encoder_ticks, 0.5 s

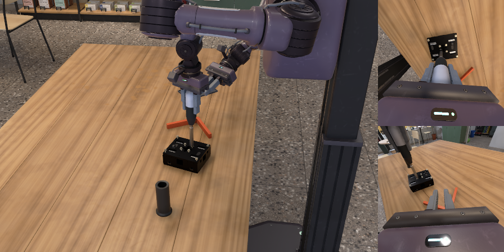R joints 48 88 -118 117 25 20 -134, 342 -222 143, 56 72 -41, 79 -61 0, 14. L joints 99 14 -111 113 -69 1 67, 354 7 201, 0 0 -100, 86 -51 0, 35. Torso joints 805. Base. Camera 144 1197 896, 15 -83 -53, -99 -16 -3
2592,3047,711,3382,2329,2272,526,14,3178,2202,786,3331,1260,2061,2815,35,805,0,0,2048

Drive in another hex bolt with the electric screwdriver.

2592,3046,711,3381,2328,2271,527,14,3170,2200,779,3324,1265,2053,2810,0,805,0,0,2048
